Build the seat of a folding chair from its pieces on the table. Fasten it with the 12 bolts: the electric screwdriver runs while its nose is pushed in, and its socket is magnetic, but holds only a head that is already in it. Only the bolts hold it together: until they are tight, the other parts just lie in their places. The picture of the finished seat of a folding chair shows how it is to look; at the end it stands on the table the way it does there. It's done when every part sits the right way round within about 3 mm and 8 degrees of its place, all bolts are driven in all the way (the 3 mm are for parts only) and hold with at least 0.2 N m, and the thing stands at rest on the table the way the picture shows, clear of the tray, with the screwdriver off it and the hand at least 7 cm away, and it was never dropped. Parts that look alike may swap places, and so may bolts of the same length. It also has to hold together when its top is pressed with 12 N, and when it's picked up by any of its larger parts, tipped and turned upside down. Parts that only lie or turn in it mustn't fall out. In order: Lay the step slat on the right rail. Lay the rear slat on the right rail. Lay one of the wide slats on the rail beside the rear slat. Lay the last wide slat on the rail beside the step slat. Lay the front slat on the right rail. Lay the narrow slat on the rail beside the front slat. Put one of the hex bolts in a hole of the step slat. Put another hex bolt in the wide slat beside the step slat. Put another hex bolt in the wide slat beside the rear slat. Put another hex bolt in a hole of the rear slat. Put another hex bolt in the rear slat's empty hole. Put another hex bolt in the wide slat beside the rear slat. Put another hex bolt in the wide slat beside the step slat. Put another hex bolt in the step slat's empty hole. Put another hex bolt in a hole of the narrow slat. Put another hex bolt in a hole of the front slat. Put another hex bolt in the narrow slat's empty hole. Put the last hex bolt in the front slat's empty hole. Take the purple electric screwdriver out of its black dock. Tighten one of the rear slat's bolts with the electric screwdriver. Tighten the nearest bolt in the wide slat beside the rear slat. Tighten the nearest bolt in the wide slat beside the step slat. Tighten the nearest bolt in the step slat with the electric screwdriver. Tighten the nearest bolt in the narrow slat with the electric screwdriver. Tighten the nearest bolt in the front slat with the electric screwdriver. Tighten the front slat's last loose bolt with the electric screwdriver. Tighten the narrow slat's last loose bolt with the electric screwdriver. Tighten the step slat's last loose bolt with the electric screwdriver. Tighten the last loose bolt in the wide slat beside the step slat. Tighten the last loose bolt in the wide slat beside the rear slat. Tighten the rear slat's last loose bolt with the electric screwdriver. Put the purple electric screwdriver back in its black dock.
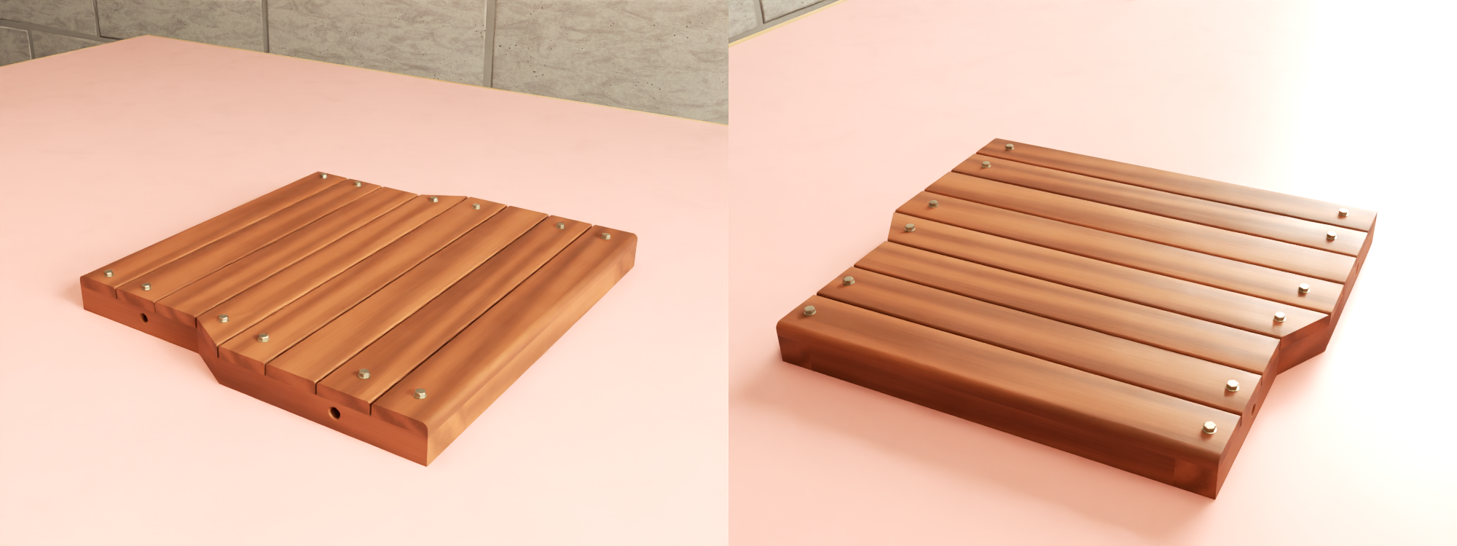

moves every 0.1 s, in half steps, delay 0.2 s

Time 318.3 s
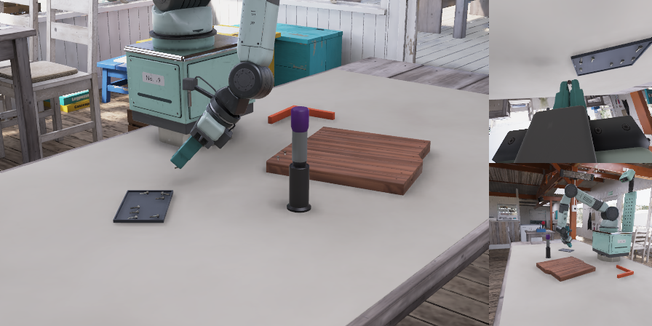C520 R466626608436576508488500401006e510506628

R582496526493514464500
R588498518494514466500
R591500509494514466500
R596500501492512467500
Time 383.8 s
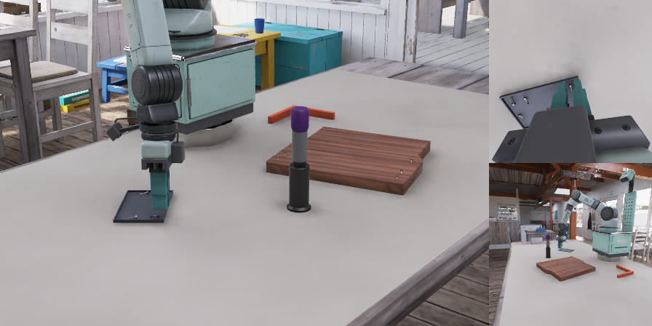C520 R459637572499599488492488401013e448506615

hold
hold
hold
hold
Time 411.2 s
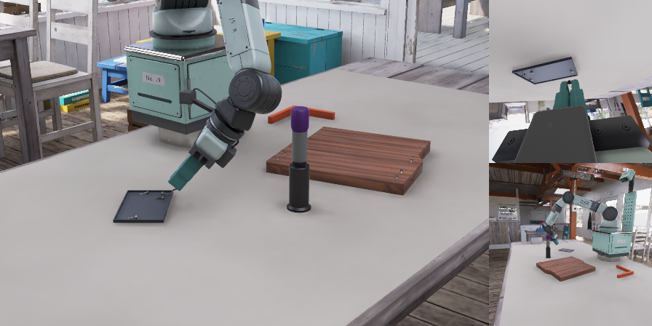C520 R466624569436576508488500401006e488515613

R560470476491510463500
R563472479491510463500
R565474483491512465500
R567478485491512463500
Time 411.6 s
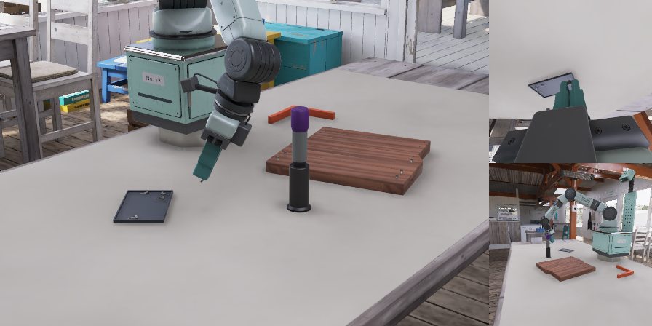C520 R479617563459591508480500402006e480508614

R567482487489510465500
R565482489489510465500
R570480491489510465500
R566482493487510465500
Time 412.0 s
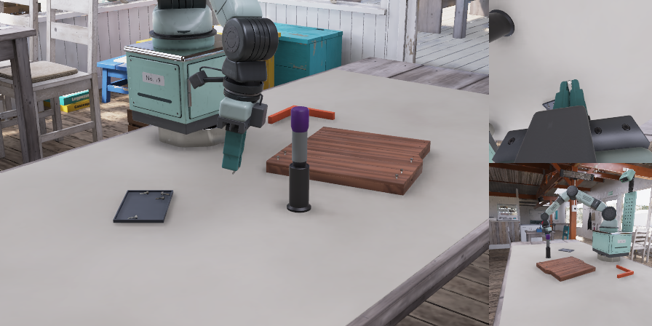C520 R495612560488599503472499404006e474503615

R566480493485512465500
R566478491487512465500
R572480495490508471500
R580482502490506477500
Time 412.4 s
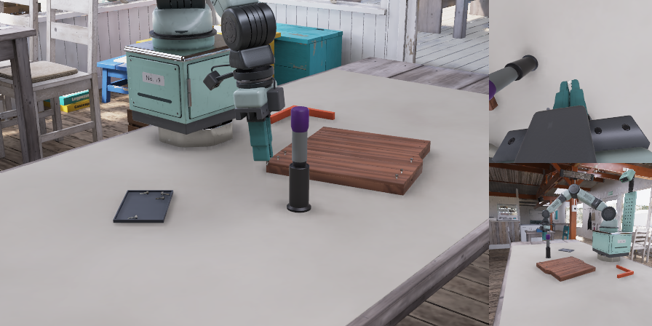C520 R509608558513599493463499407006e469499617

R589486512491506485500
R594492519495504490500
R600496527498502494500
R605498532
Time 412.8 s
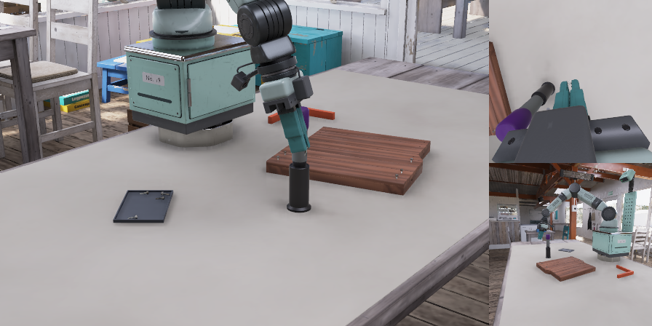C520 R526604560527595486459499409006e470498618

R601498539498500498500
R594498545e559500518
R594498555
R587500562
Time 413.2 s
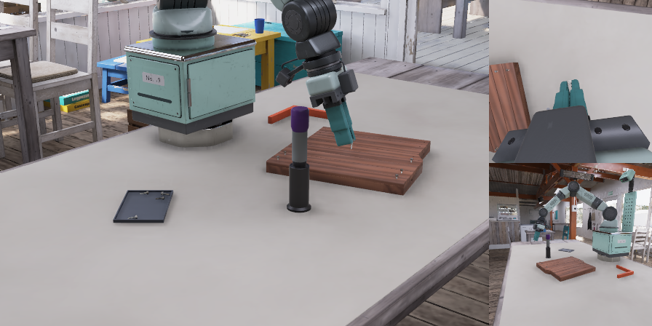C520 R548604567530594485458499409006e484498621

R583502568
R579504570
R572508575
R566514581
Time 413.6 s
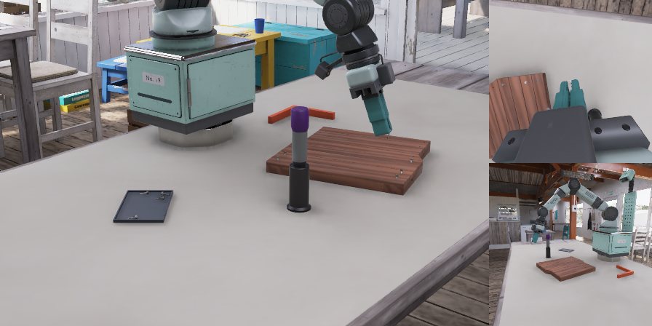C520 R566604581530594485458499409006e498497627

R558522584
R555530588
R549536591
R545542591
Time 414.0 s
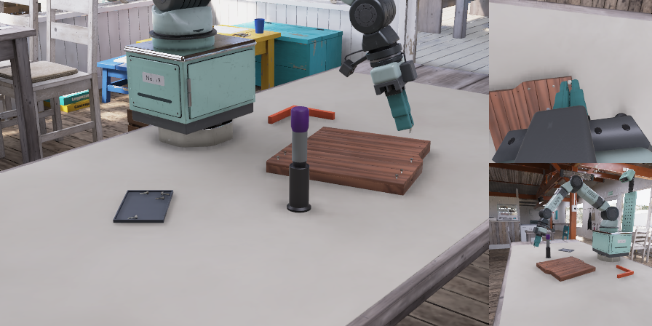C520 R578607596530594485458499409006e510496636

R535544590
R529546590
R525552590
R520554583
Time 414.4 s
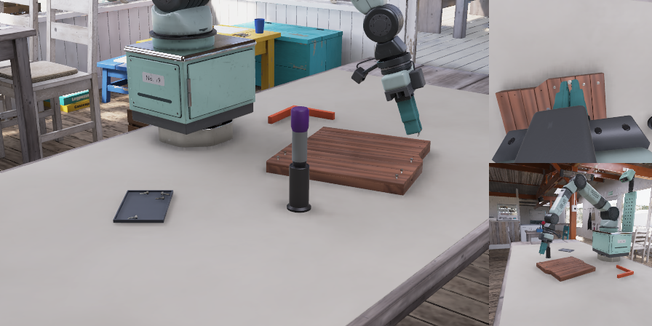C520 R588616617530594485458499409006e523497647

R517546563
R513538545
R510528525
R505518508
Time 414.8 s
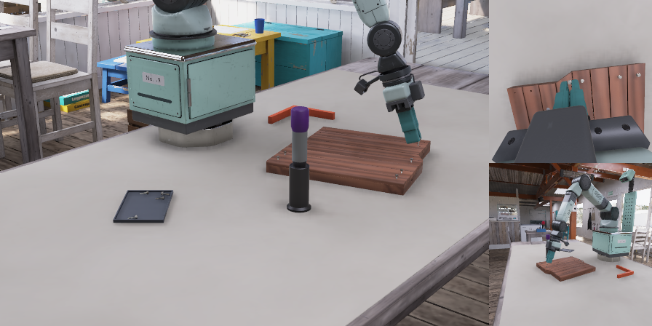C520 R592627633530594485458499409006e534502659

R502508502
hold
hold
hold
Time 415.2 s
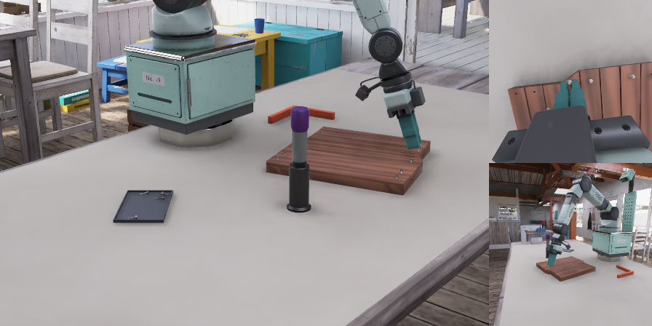C520 R593630635530594485458499409006e537505661

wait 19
R500502500
R496506502
R494508504
R492508505
R492508503
R492510503500498500500
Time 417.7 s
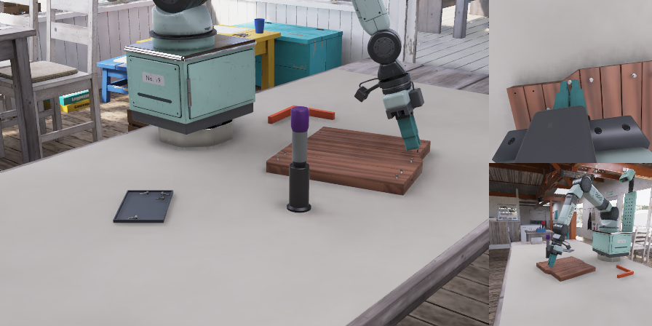C520 R593631636530594485458499409006e537505661

R494510502
R496506502
R500504502
hold
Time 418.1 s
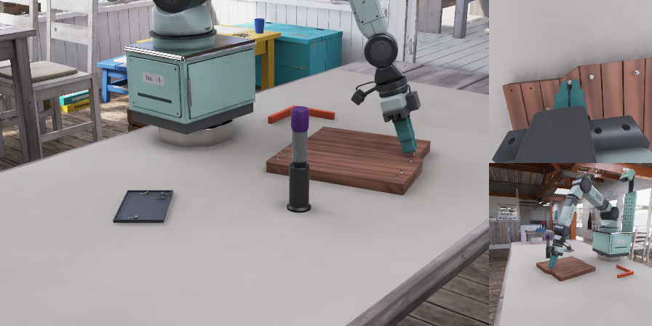C520 R591633636530594485459499409006e538506661

R500502500
R500502498
hold
R502502500
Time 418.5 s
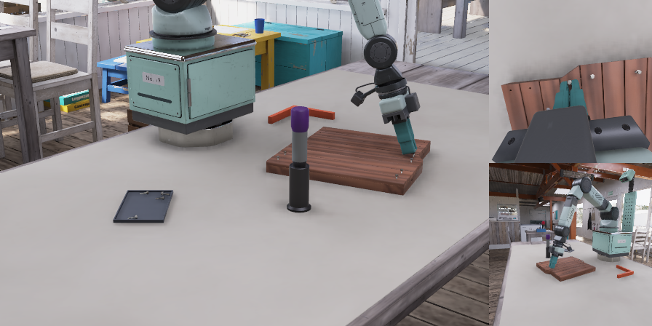C520 R591634637530594485459499409006e538507661

R500504500
R500504500
hold
R500502500
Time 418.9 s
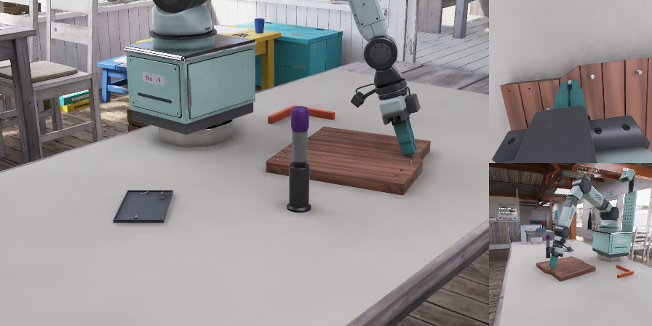C520 R591634636530594485459499409006e538507661

R500502500
R500502500
hold
hold
